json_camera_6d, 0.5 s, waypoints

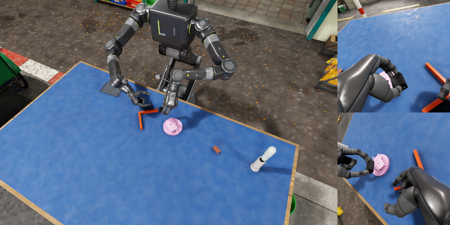R -129 -83 1235, 90 2 43, -1 100 -3, 32, tips 15 14 124, 15 79 125, 6 43 74, -10 40 66, -21 39 59. L -31 -21 1170, -34 53 78, -5 -83 55, 29, tips 16 -25 124, 24 -69 125, 6 -69 125, -10 -43 56, -22 -42 51. Base. Camera 1065, -1 -59 -81
{"right": {"position": [-0.129, -0.083, 1.235], "rotation": [0.425, -0.024, -0.905, -0.009, 0.999, -0.031], "gripper": 0.032, "thumb": [0.015, 0.014, 0.124], "index": [0.015, 0.079, 0.125], "middle": [0.006, 0.043, 0.074], "ring": [-0.010, 0.040, 0.066], "little": [-0.021, 0.039, 0.059]}, "left": {"position": [-0.031, -0.021, 1.170], "rotation": [-0.938, -0.152, -0.310, -0.046, -0.834, 0.549], "gripper": 0.029, "thumb": [0.016, -0.025, 0.124], "index": [0.024, -0.069, 0.125], "middle": [0.006, -0.069, 0.125], "ring": [-0.010, -0.043, 0.056], "little": [-0.022, -0.042, 0.051]}, "base": [0.000, 0.000, 0.000]}

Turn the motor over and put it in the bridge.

{"right": {"position": [-0.129, -0.078, 1.245], "rotation": [0.824, -0.158, -0.544, -0.031, 0.946, -0.323], "gripper": 0.032, "thumb": [0.015, 0.015, 0.124], "index": [0.015, 0.079, 0.125], "middle": [0.007, 0.043, 0.074], "ring": [-0.010, 0.040, 0.065], "little": [-0.021, 0.039, 0.060]}, "left": {"position": [-0.002, 0.019, 1.166], "rotation": [-0.925, 0.255, -0.282, -0.372, -0.764, 0.527], "gripper": 0.014, "thumb": [0.017, -0.034, 0.122], "index": [0.023, -0.065, 0.124], "middle": [0.006, -0.067, 0.124], "ring": [-0.010, -0.043, 0.056], "little": [-0.022, -0.041, 0.051]}, "base": [0.000, 0.000, 0.000]}
